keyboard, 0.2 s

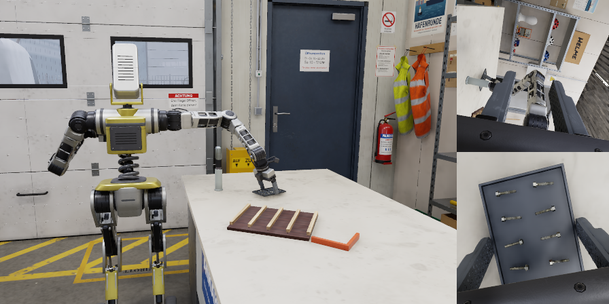R 210 516 1810, 30 93 22, 59 0 -81, 96. L -628 256 2121, 98 0 19, 0 -100 0, 40. Base. Camera 1301, 0 17 98, 100 0 0

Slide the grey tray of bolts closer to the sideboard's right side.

R> a5 s28 e2 x10
